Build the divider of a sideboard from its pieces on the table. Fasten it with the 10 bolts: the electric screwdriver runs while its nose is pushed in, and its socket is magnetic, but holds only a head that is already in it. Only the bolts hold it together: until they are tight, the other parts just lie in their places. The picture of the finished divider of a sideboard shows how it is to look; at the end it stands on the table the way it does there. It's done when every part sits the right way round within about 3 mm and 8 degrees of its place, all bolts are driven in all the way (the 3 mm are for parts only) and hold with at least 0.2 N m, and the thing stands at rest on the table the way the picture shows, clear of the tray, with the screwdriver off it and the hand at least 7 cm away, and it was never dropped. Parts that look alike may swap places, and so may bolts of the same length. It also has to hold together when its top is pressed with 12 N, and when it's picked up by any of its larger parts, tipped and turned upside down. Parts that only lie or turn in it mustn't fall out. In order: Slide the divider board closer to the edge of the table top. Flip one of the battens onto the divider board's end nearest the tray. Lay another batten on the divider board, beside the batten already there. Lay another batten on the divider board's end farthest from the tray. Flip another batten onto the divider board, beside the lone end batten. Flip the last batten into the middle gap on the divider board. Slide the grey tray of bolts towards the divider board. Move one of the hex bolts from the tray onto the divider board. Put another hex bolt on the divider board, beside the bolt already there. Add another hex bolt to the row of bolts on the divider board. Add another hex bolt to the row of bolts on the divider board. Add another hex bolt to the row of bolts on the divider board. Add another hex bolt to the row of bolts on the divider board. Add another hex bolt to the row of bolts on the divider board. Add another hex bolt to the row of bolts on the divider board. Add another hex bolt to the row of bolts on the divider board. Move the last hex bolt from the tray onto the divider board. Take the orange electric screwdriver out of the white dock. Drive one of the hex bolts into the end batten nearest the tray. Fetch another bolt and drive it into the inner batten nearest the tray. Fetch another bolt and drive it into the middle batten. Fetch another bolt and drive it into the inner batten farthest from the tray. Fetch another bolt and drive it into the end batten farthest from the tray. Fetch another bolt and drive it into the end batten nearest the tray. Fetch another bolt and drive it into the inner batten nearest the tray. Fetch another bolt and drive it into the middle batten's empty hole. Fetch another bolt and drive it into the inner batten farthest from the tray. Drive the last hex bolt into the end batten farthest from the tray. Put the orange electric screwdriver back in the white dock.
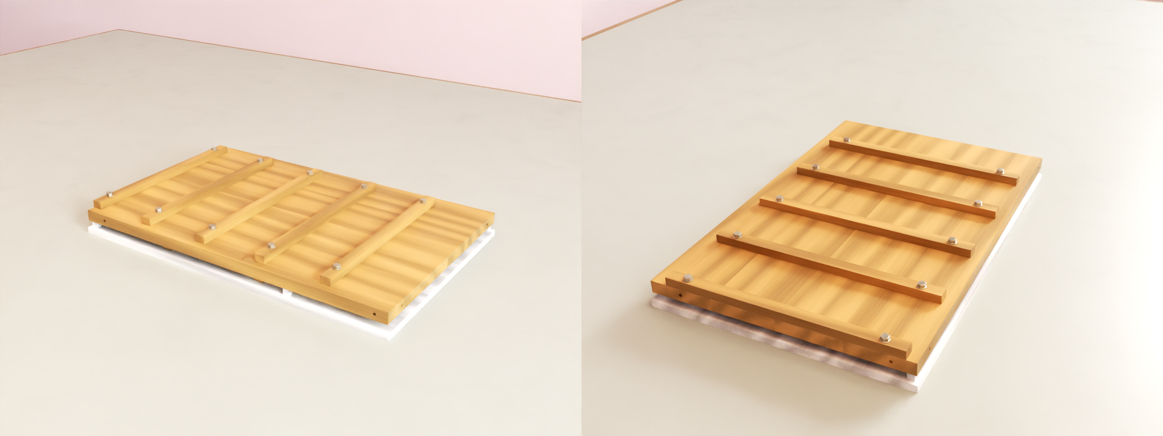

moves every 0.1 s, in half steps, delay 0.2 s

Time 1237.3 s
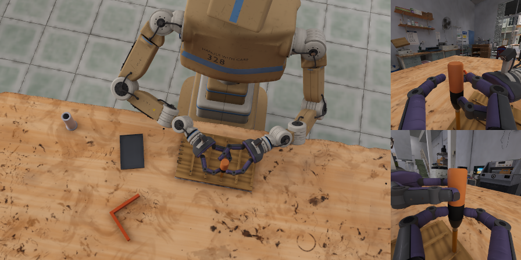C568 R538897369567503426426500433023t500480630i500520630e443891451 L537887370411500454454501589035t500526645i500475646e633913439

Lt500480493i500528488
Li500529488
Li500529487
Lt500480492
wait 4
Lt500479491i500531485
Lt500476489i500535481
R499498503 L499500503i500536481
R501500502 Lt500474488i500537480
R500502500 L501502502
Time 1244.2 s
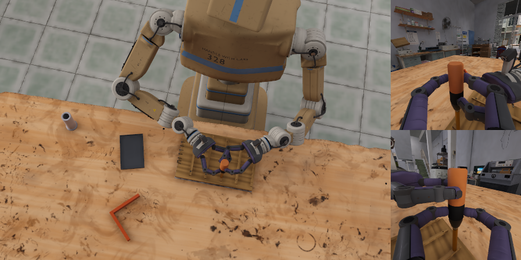C568 R538900369567503426426500433023t500480630i500520631e444892451 L536889370411500454454501589023t500520645i500481644e633914440

hold
L500502500
R499502503
hold
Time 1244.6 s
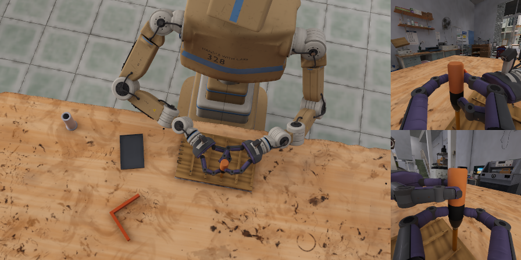C568 R538900369567503426426500433023t500480630i500520631e444892451 L536890370411500454454501589023t500520645i500481644e633914440

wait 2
R501500502 L501500502
R501498502 L501498502
R501496502 L501496502
R501494502 L501496502
L501496502
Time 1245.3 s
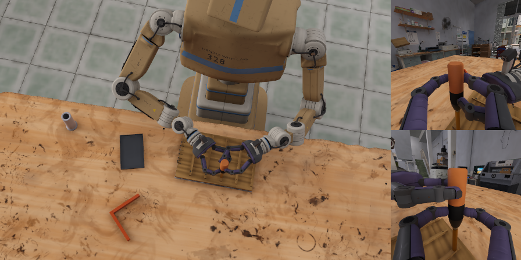C568 R538900369567503426426500433023t500480630i500520631e444892451 L536889370411500454454501589023t500520645i500481644e632914440

R499496503 L501496502
R500496504
hold
hold
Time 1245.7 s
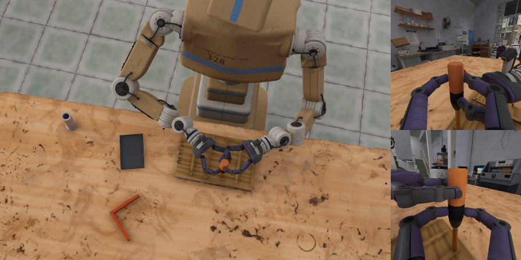C568 R538899369567503426426500433023t500480630i500520631e443892451 L536889370411500454454501589023t500520645i500481644e633913440

hold
hold
hold
Li500536482
